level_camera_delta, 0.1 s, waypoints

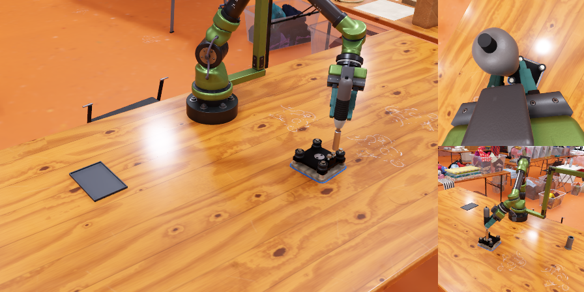R 323 640 1150, -17 77 -62, -96 0 27, 33. Camera 815, 1 54 84, 100 -1 0

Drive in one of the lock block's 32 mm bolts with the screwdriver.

R501499499500500500467
